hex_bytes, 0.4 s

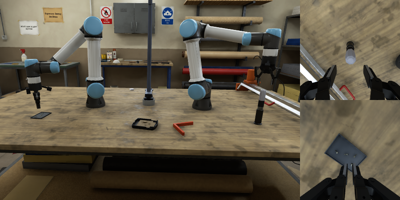R -742 415 1292, 2 100 -1, 52 -2 -85, 11. L 694 226 1202, 0 100 0, -85 0 53, 60. Camera 1260, 0 28 96, 100 -1 0

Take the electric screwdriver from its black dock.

7977A67FF7F67F78AAE078018018008008008004C8
